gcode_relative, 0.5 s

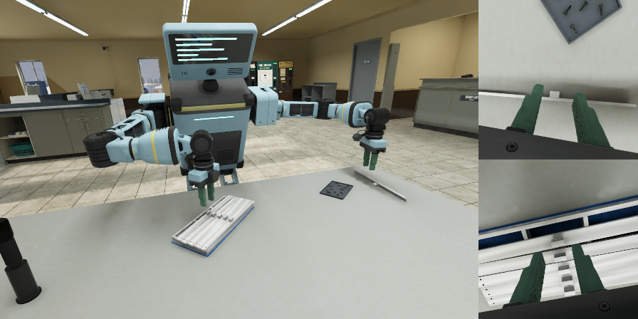R 441 -85 83, -1 0 -100, -72 69 1, 34. L 401 619 102, -1 -1 -100, -98 21 1, 37. Base. Camera 1173 -145 474, -92 23 -32, 25 97 -4

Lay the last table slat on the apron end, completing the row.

T2 G91 G1 X7.3 Y27.0 Z-51.4 A-0.3 B-0.3 C6.9 S39.7
